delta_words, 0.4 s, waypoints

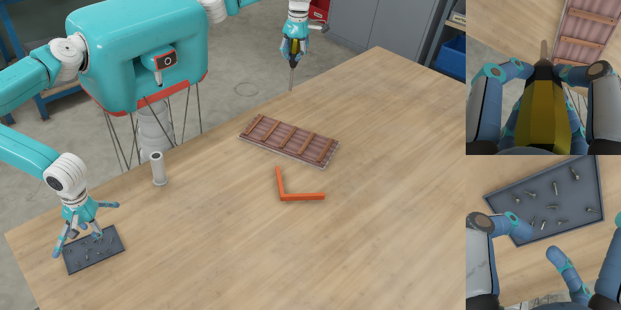R -371 835 615, 0 100 0, -81 0 59, 22, tips 0 -22 111, 96 0 109, 0 13 111, -96 0 109. L 199 644 1179, 0 100 -1, 45 -1 -89, 26, tips 0 21 120, 21 0 121, 0 -18 120, -18 0 120. Base. Camera 903, 0 68 73, 100 0 0

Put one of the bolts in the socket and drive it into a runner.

R left 3 down 18 near 9 cw 34 close 9t500509500i500500500m500499500r500500501 L up 1 tipaway 0 close 14t500477486i461499469m503535473r535499472
